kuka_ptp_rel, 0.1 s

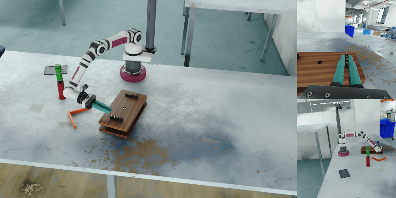R joints 33 77 57 34 116 9, 510 -55 112, 30 94 -17, 95 -31 -6, 10. Camera 1758 244 1191, -79 -6 -62, -11 99 4

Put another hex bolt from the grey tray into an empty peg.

PTP_REL {A1 1.15, A2 -2.92, A3 2.63, A4 -2.48, A5 -0.96, A6 -0.16}
